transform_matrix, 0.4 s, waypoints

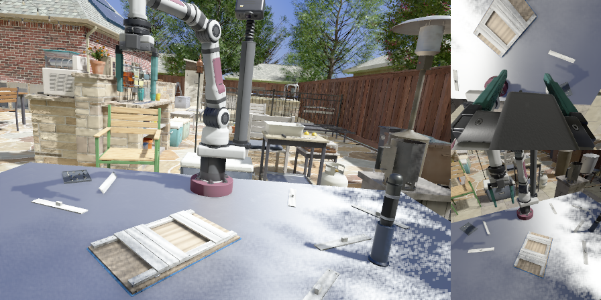R 286 -208 380, 0 -1 -100, -2 -100 1, 80. Camera 1064 57 396, -98 -1 -21, -3 100 7
matrix: 1.000 -0.024 0.000 0.286 -0.024 -1.000 -0.005 -0.208 0.000 0.005 -1.000 0.380; gripper: 0.080

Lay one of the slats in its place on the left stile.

matrix: 0.946 -0.325 -0.015 0.315 -0.324 -0.945 0.045 -0.147 -0.028 -0.038 -0.999 0.356; gripper: 0.067
